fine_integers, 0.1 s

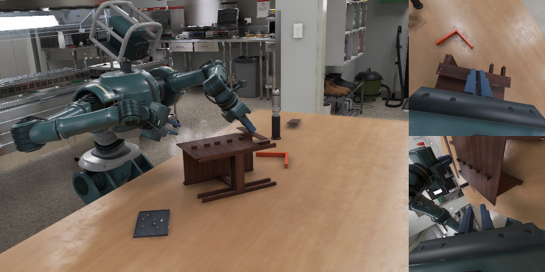R 380 -195 226, 12 88 -46, -18 -44 -88, 17. L 563 -3 194, 36 50 -79, 81 -59 0, 7. Base. Camera 1138 -1259 595, -50 82 -29, 86 51 -5
38029,-19472,22580,-20313,2640,-143,1710,56335,-272,19351,-24224,-12387,-8367,684,0,0,0

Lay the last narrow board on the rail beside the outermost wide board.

38029,-19473,22581,-20308,2633,-144,1710,56338,-222,18951,-24223,-12386,-8367,0,-5,14,0
